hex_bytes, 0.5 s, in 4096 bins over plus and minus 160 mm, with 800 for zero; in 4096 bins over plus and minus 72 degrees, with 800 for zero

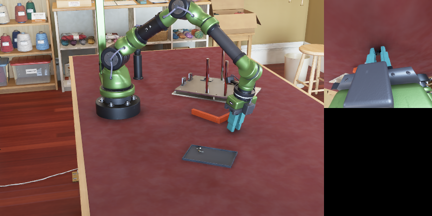R 239 600 1332, -15 97 21, -82 -1 -57, 18. Camera 617, 0 37 93, 100 1 0

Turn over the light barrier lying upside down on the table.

7A68117058158717CAE5E
